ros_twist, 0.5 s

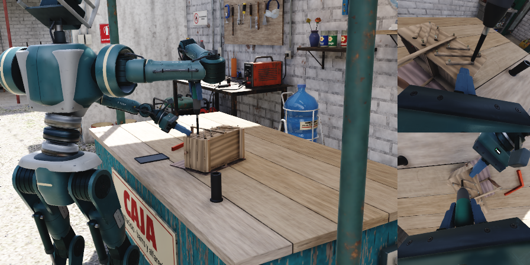R 411 -363 330, 13 -10 -99, 58 82 0, 32. L 421 -312 169, 12 -88 -47, -99 -13 -1, 0. Base. Camera -1197 -972 599, 91 34 -24, 35 -94 -3

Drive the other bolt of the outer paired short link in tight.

right_twist: {linear: {x: 0.002, y: -0.004, z: -0.002}, angular: {x: 0.00, y: 0.00, z: 0.00}}
right_gripper: {position: 0.000}
left_twist: {linear: {x: 0.000, y: 0.000, z: 0.000}, angular: {x: 0.00, y: 0.00, z: 0.00}}
left_gripper: {position: 0.000}
cmd_vel: {linear: {x: 0.000, y: 0.000}, angular: {z: 0.000}}
